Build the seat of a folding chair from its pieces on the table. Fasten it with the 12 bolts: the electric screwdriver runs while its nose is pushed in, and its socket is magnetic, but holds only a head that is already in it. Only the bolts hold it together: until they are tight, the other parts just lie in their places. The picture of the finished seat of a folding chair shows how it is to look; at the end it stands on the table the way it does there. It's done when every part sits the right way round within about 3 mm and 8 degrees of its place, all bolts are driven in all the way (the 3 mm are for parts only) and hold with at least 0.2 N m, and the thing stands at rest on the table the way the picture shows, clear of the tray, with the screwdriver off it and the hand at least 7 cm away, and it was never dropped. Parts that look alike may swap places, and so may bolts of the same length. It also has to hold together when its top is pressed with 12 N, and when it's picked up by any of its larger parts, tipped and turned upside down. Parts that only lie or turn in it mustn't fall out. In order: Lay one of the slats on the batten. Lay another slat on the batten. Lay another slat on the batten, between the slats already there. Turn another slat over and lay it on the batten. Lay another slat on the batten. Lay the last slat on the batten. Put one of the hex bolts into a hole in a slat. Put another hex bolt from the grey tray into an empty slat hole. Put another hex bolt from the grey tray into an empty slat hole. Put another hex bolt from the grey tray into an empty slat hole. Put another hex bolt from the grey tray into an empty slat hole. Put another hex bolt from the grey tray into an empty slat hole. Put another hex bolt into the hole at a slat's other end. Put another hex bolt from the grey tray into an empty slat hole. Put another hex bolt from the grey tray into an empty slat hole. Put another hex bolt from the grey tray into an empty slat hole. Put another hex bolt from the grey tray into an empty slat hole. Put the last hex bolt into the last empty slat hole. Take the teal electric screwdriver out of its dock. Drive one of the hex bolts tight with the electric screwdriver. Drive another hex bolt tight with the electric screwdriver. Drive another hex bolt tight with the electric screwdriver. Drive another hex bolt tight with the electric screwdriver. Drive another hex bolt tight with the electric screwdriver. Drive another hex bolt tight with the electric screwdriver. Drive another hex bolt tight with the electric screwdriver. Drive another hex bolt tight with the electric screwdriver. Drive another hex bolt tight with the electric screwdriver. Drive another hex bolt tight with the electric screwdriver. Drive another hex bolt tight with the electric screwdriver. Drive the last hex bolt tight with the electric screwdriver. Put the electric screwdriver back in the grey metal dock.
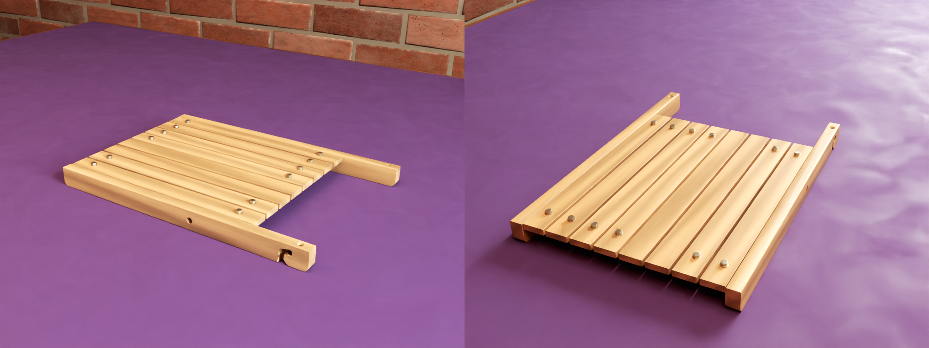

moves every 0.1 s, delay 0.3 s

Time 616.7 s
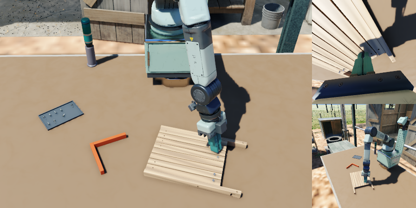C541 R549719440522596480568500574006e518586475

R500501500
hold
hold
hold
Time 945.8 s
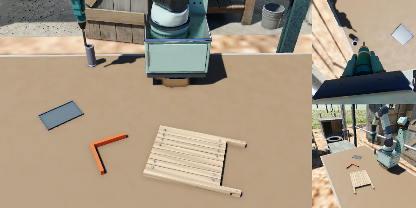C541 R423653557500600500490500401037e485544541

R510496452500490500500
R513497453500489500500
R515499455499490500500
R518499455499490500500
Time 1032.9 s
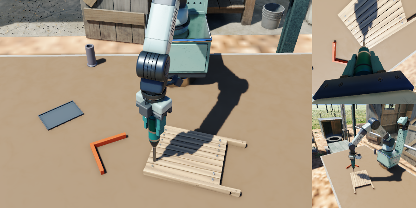C541 R496683429500600500577500436037e512569487

R481503503498501486500
R479504503498501485500
R479506503499500485500
R479508503498500484500
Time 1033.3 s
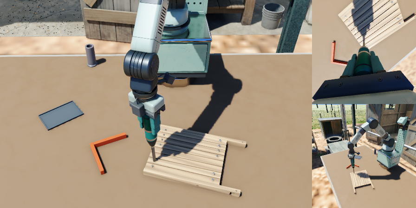C541 R492682430511599499576491436037e504569488

R481508503498500486500e467516499
R485506503499500489500
R490504502499500493500
R494501501500500497500
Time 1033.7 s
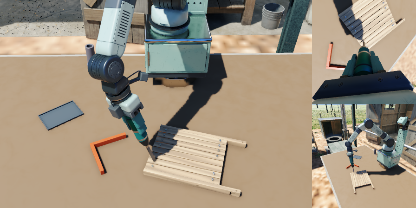C541 R483684431535593495571470436037e484573489

R497497500
R499493500
R503491499500500503500
R506491498501500506500
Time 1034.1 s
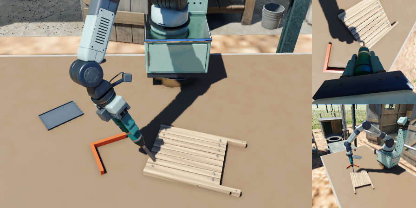C541 R478686432547588494566460437037e476578489

R511488495501500510500
R516486493502500513500
R518486490502500516500
R519489488502500517500
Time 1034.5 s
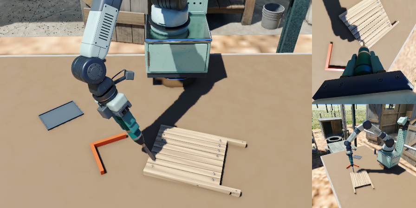C541 R479683431542591495568465436037e480575489

R519493487502500517500
R519497486502500516500
R514499489501500512500
R510500492501500508500
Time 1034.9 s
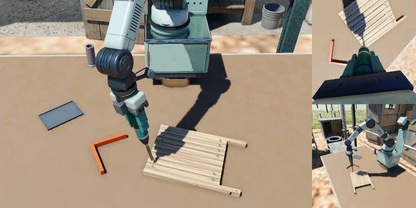C541 R486678427520598498575483436037e496569489

R505500496500500504500
hold
hold
hold
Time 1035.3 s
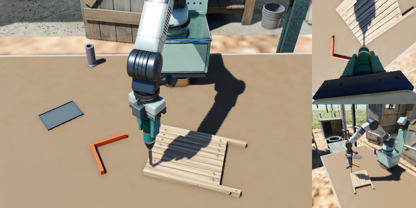C541 R493678423501600500576499435037e510571486

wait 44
R500499500
R501500500
R502501502
R503501503
R502501502
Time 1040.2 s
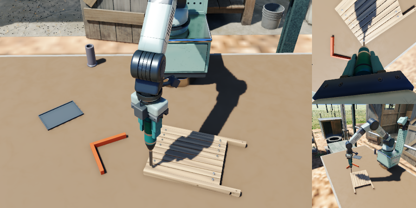C541 R493678422500600499576499435037e511571486

R502502502
R501502502
R500502500
R500502499
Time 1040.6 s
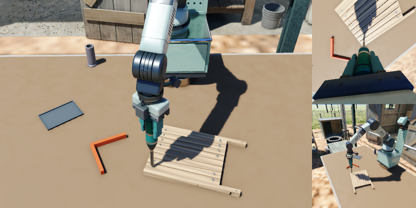C541 R494679423500600499576499435037e511571486

R500502500
R500502500
R500503500
R501504500
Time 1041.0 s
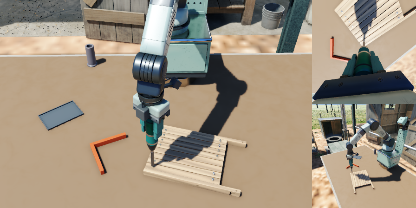C541 R495680423500600500576500435037e511571485

R501504500
R500504500
R500504500
R500504500
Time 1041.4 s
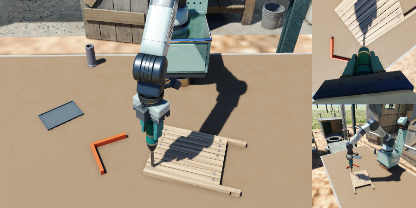C541 R495681423500600500576500435037e511571485

hold
R500504500
hold
hold
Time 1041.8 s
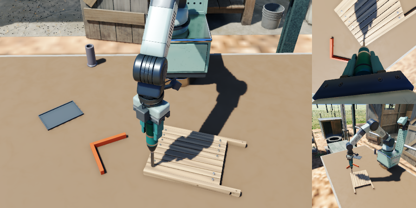C541 R495681423500600500576500435037e511572485

hold
hold
R500504500
hold
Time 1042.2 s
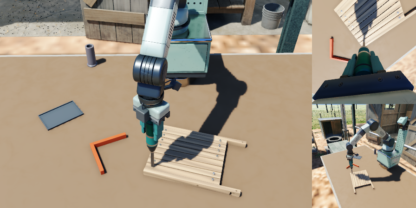C541 R495681423500600500576500435037e511572485

hold
R500504500
hold
hold
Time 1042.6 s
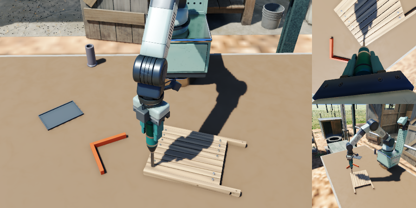C541 R495682423500600500576500435037e511572485

R501504500
hold
R500504500
hold
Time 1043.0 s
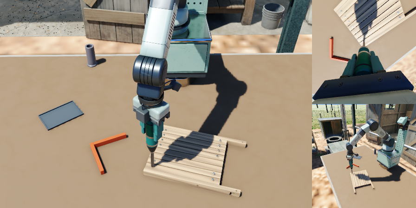C541 R495682423500600500576500435037e511572485

hold
R500504501
R500504500
R501504500
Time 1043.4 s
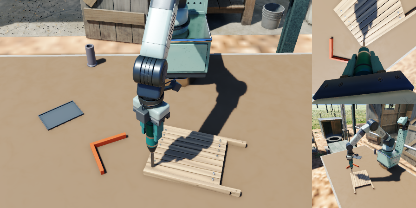C541 R495682423500600500576500435037e511572485

hold
hold
hold
R500504501
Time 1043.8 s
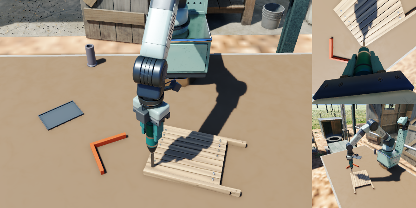C541 R495682423500600500576500435037e511572484

hold
R500504500500500500500
R501504500
hold
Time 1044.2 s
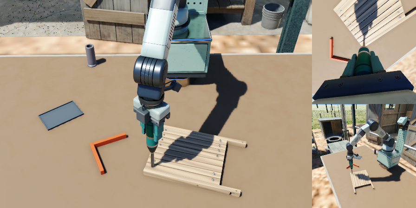C541 R495683424500600500576500435037e511572484

R500505501
hold
hold
hold
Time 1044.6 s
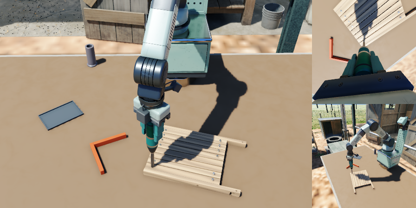C541 R495683423500600500576500435037e511572484

hold
hold
hold
hold
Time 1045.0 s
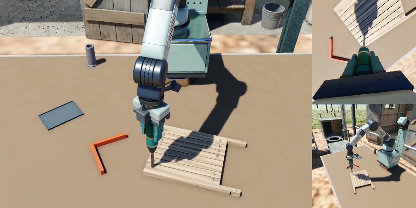C541 R495683423500600500576500435037e511572484

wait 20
R502503501500500501500
R505500500500500503500
R510499500500500507500
R515501499501500510500
R520503498502500513500
R522505498502500515500
R523507498502500516500
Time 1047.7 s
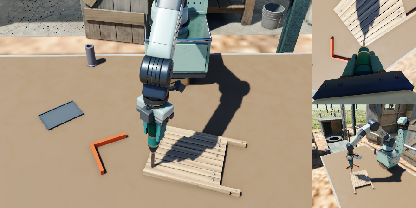C541 R497682423494600500576505435037e516572485

R522508498502500515500
R520508498502500513500
R516507499502500511500
R511504499501500507500
